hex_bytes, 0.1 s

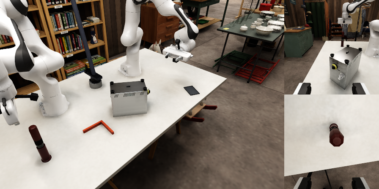R -528 544 596, 0 100 1, 55 1 -83, 60. L 199 546 1185, -63 6 -77, -77 1 63, 60. Camera 847, 0 58 81, 100 0 0

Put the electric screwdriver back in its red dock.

done
